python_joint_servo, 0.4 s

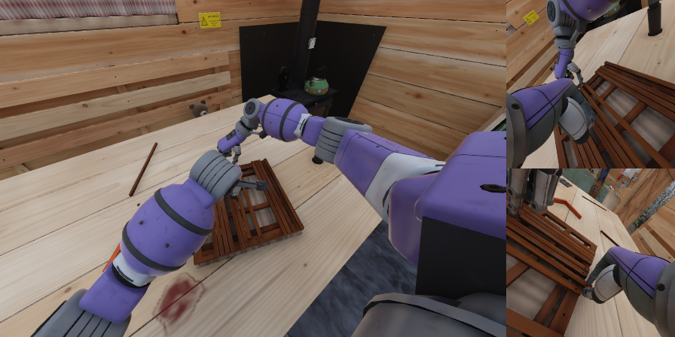R joints 92 44 -63 55 107 -68 -72, 605 -265 45, 1 4 -100, 33 94 4, 1, tips 16 35 124, 16 57 124, 7 45 63, -10 43 56. L joints 76 -4 -66 99 19 -89 42, 442 -188 87, 0 0 -100, -83 56 0, 0, tips 21 -44 80, 17 -48 125, 6 -44 74, -10 -40 66. Torso joints 379. Base. Head -37 45. Camera 167 -49 500, 56 -42 -71, -60 -80 0
right.servo_j([1.605, 0.761, -1.107, 0.967, 1.876, -1.185, -1.256])
right.gripper.move(0.001)
right.move_thumb(0.016, 0.035, 0.124)
right.move_index(0.016, 0.057, 0.124)
right.move_middle(0.007, 0.045, 0.063)
right.move_ring(-0.010, 0.043, 0.056)
left.servo_j([1.331, -0.064, -1.153, 1.727, 0.336, -1.553, 0.727])
left.gripper.move(0.000)
left.move_thumb(0.021, -0.044, 0.080)
left.move_index(0.017, -0.048, 0.125)
left.move_middle(0.006, -0.044, 0.074)
left.move_ring(-0.010, -0.040, 0.066)
torso.move(0.379)
base.move(0.000, 0.000, 0.000)
head.move(-0.644, 0.789)

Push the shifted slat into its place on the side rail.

right.servo_j([1.607, 0.764, -1.107, 0.972, 1.874, -1.187, -1.251])
right.gripper.move(0.000)
right.move_thumb(0.016, 0.041, 0.123)
right.move_index(0.017, 0.050, 0.122)
right.move_middle(0.006, 0.044, 0.063)
right.move_ring(-0.010, 0.042, 0.056)
left.move_ring(-0.010, -0.041, 0.066)
